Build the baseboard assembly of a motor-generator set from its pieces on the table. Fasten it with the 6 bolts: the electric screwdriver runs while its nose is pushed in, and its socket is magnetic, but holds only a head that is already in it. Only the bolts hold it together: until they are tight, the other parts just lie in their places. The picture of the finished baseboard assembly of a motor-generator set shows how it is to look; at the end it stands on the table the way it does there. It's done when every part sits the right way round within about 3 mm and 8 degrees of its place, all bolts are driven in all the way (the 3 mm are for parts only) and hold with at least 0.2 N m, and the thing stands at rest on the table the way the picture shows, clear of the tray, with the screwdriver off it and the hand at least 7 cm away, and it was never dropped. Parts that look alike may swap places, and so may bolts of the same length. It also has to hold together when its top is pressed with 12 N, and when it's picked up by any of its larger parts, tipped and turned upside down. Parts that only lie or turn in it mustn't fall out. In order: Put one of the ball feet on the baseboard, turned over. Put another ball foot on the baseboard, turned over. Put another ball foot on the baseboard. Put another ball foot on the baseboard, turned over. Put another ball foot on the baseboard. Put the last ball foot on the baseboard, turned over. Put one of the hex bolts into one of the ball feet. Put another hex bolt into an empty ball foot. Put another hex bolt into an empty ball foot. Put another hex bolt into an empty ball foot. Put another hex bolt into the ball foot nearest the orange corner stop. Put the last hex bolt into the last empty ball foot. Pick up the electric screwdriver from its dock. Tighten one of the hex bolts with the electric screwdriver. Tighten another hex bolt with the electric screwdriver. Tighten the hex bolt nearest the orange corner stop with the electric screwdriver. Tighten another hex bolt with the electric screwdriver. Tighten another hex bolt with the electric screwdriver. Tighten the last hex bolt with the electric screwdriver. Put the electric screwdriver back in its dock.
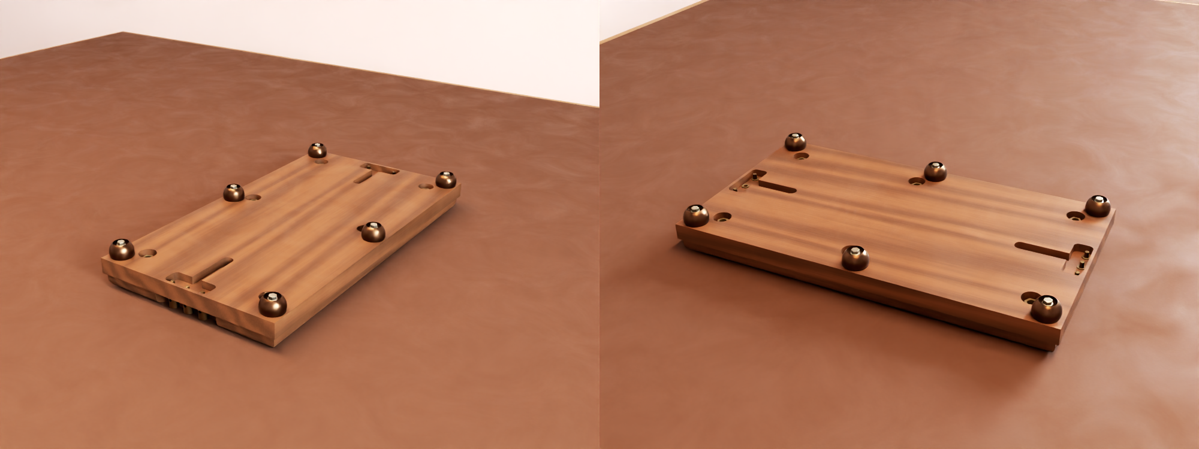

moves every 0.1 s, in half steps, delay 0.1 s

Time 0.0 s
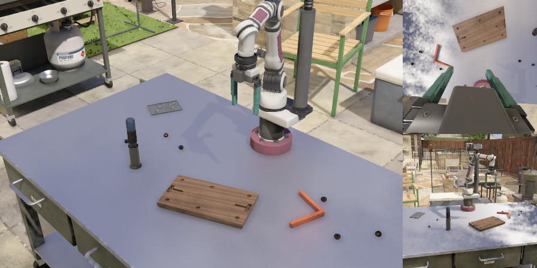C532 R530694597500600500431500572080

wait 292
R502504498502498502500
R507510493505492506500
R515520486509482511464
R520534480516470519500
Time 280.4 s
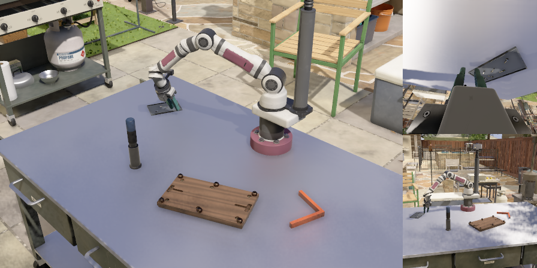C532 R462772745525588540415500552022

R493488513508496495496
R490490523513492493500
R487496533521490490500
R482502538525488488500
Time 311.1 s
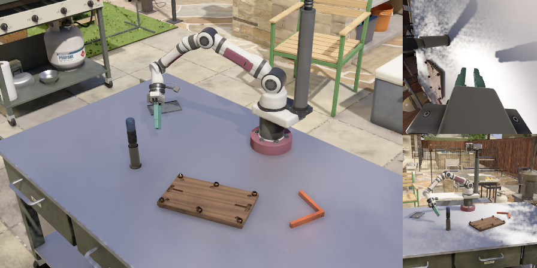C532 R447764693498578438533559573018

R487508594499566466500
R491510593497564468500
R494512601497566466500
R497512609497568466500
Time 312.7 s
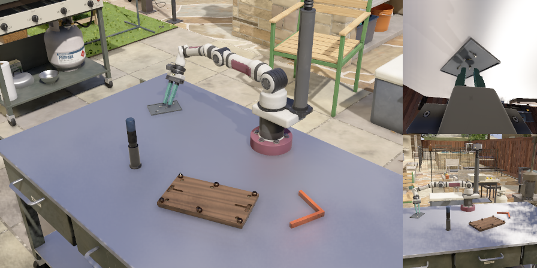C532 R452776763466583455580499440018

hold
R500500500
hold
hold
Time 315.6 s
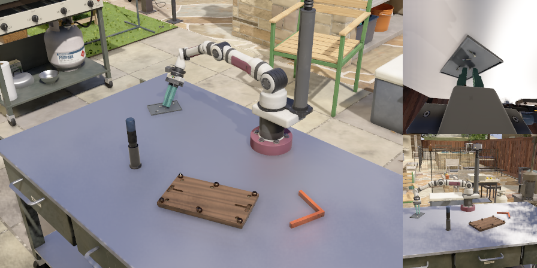C532 R450777760463583457576500435013

R500506500
R500506500
R500506500
R500506500
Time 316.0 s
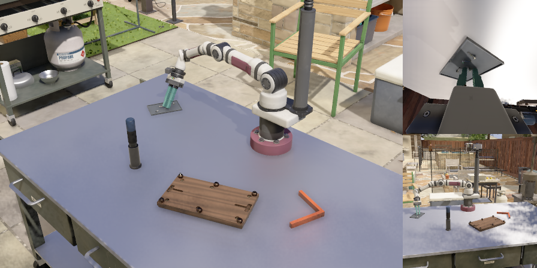C532 R450778760463582457576500435013

R500500500
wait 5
R500500500500500500487
hold
hold
hold
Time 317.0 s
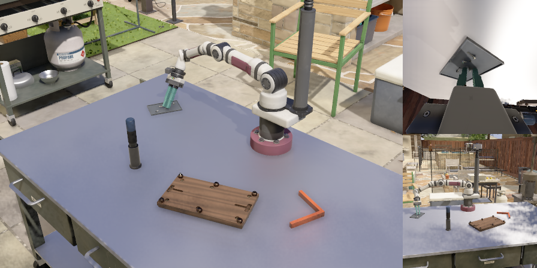C532 R450778760463583457576500435007

hold
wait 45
R500494500
R500486498
R499476486500498496500
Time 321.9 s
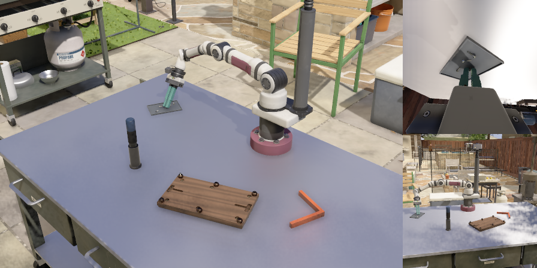C532 R450777760463583457576500435006

R497466470497496492500
R497458452495492488500
R500458434494490484500
R502462415494488478500
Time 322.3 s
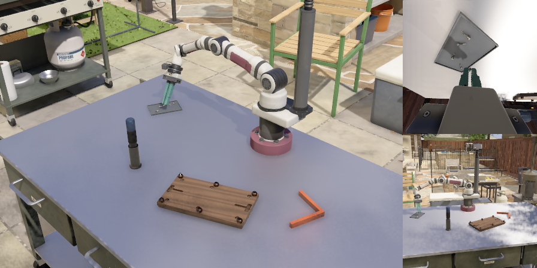C532 R450769750472584454578493438006

R506464401493488475500
R508466393495486474500
R510464393497484474500
R512466398499484474500
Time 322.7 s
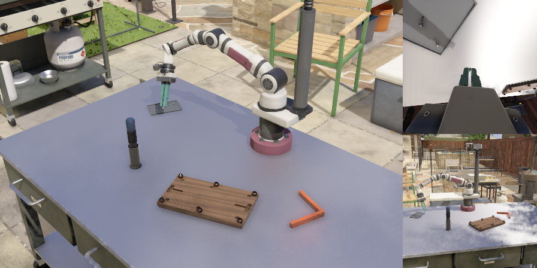C532 R451761728492587451581477446006

R517470402501484474500
R518476400503484474500
R520478396505482473500
R526476397508482475500
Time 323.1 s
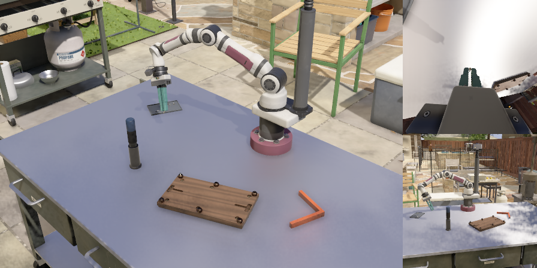C532 R454756707514588454581463455006

R532476400512482475500
R533478402514480477500
R533480402516480476500
R535482402520480478500
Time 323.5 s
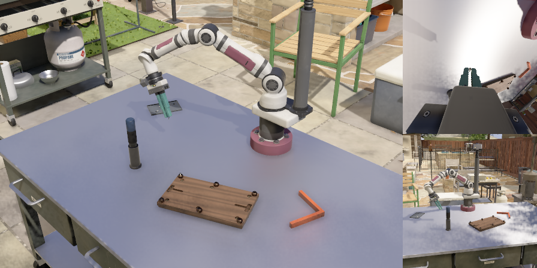C532 R461751686535588468580454462006

R539486404522478480500
R537492410522478482500
R534496416525478484500
R536498416527478487500
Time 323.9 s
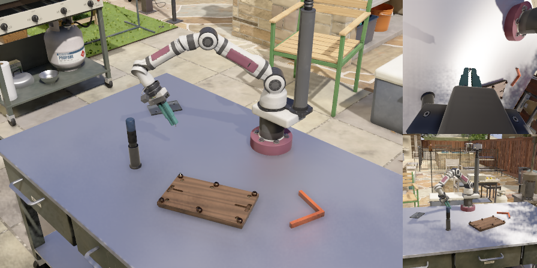C532 R469749666550586491580450466006

R542502416529476489500
R546502413531476493500
R548502415532476497500
R546508419530476501500
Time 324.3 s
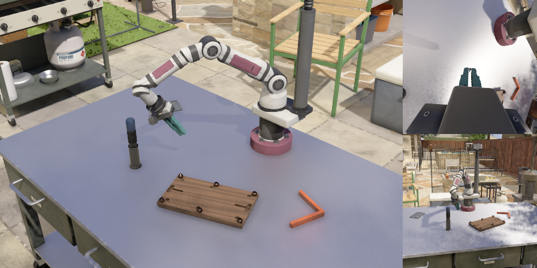C532 R479749647553582522583454470006

R541514424530476503500
R541516422531476507500
R544518419529476511500
R546522419528476517500
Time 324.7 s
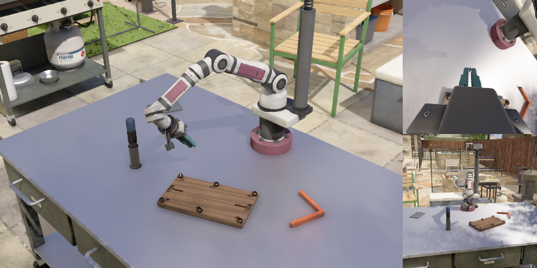C532 R488752630542576550591465476006

R549528421526478520500
R549532423522478522500
R547536423518478524500
R543538429515480527500
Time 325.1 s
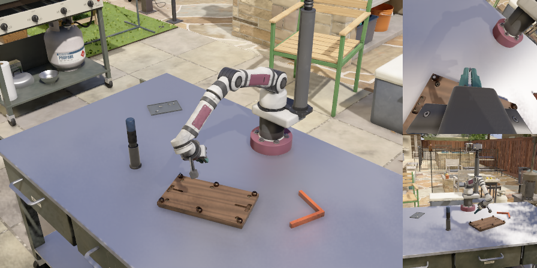C532 R498759613519569569598485488006

R538540438510484525500
R528536455506488518500
R519528470503492512500
R511520485
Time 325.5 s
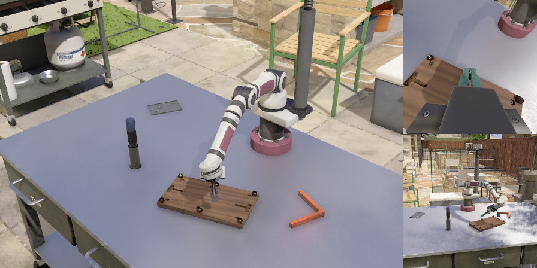C532 R505766603502566575600500497006

R504512496
R500506500
hold
hold
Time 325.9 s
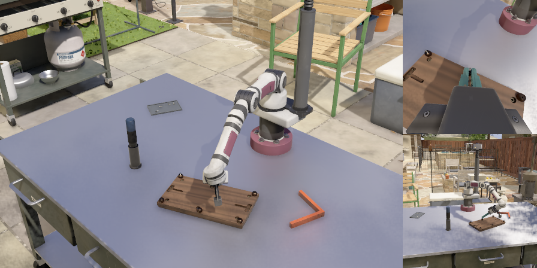C532 R506768602502566575600500498006

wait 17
R500502500500500502500
R500504500500500504500
R500506500500500504500
hold
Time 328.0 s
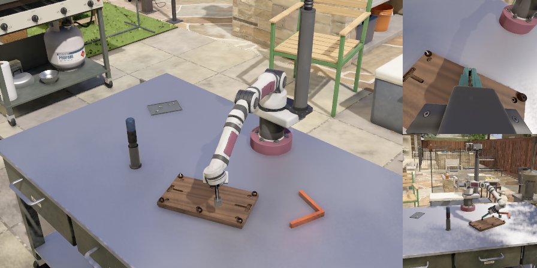C532 R506768602501566575600502497006

hold
hold
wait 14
R502500500500500502500
hold
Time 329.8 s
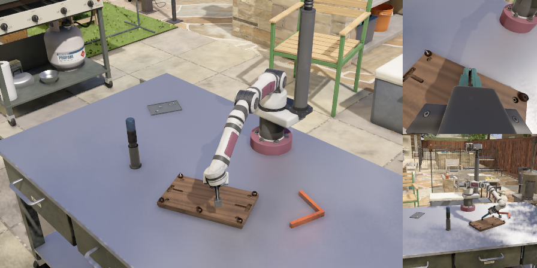C532 R506769602500566575600503497006

hold
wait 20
R500502498
R500504498
R500506502
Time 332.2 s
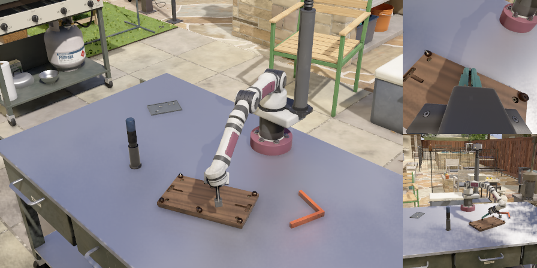C532 R506769602500566575600503497006

R500502502
R500498500
hold
hold
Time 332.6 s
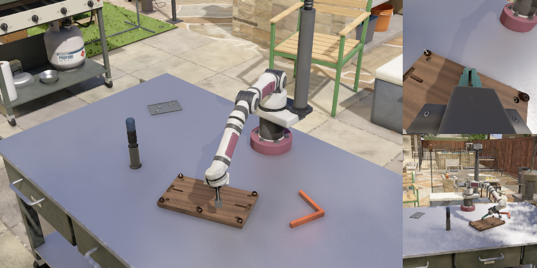C532 R506769602500566575600503497006

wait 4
R500498500
R500496500
R502494500
hold
hold
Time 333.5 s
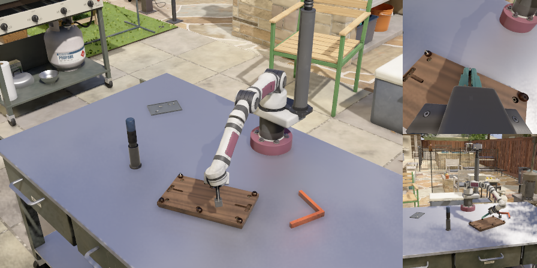C532 R506768602500566575600503497006

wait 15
R498500500502500502500
R498500500504500502500
hold
R500500500502500500500
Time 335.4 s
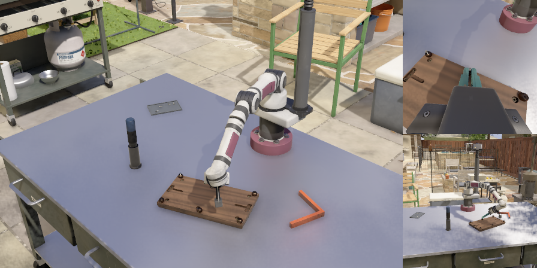C532 R506768602499565576600504497006

hold
hold
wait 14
R500502500
R500504500
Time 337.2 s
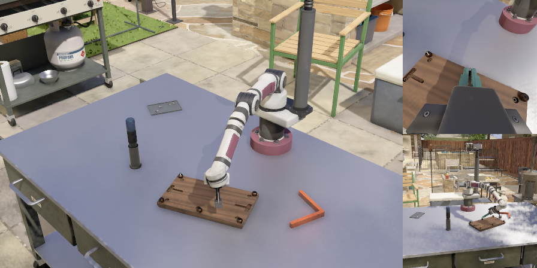C532 R506768602499564577600504497006

R500504502
R500504502
R500504500
R500504500
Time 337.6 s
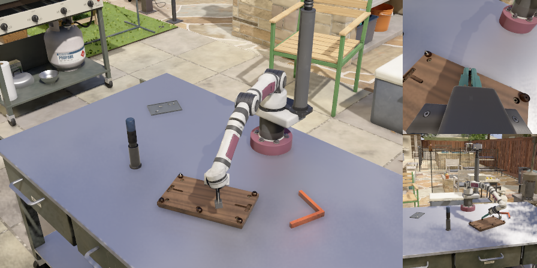C532 R506769602499564577600504497006

hold
hold
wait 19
R500498498
R500498498500500498500
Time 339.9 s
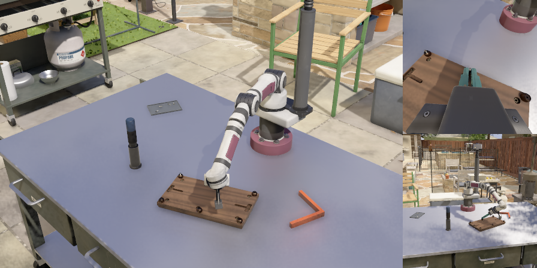C532 R506769602499564577600504497006

hold
hold
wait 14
R500500500500500500516
hold
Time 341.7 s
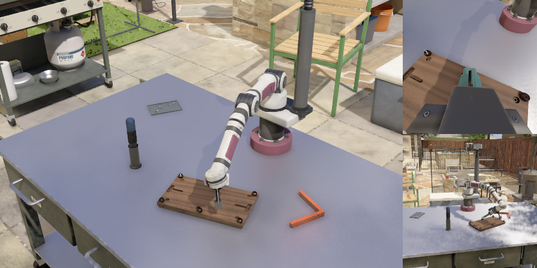C532 R506769602500564577600503497007

hold
hold
hold
hold
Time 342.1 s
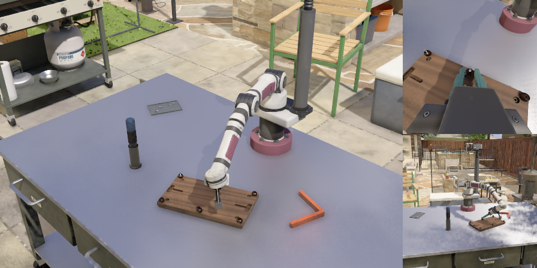C532 R506769602500564577600503497022

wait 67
R498494500
R496486502500498498492
R487482509501492488500
R476480520500484478500
R461482534498474464500
